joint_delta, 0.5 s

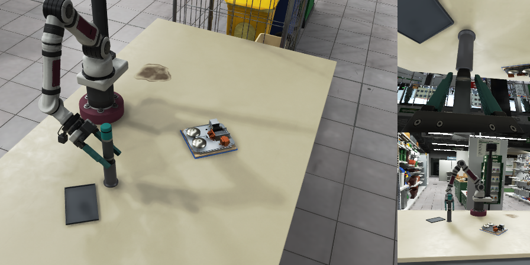R joints 84 37 125 -79 -64 39, 233 -317 873, 82 0 -58, 0 100 0, 54. Camera 786 -1160 1820, -24 73 -64, 93 36 7

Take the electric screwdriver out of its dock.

R486507496515505494500
